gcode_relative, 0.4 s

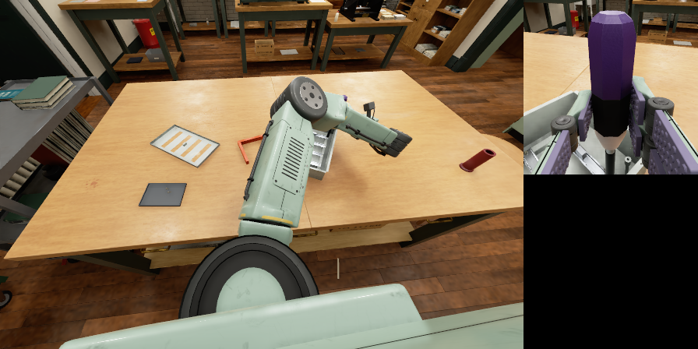R 795 -402 908, 95 24 -21, 25 -97 0, 30. Base. Head -8 54. Camera 229 -10 1333, 58 -8 -81, -14 -99 0

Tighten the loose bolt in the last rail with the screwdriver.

G91 G1 X0.6 Y0.0 Z-4.0 A0.0 B0.0 C0.0 S0.0
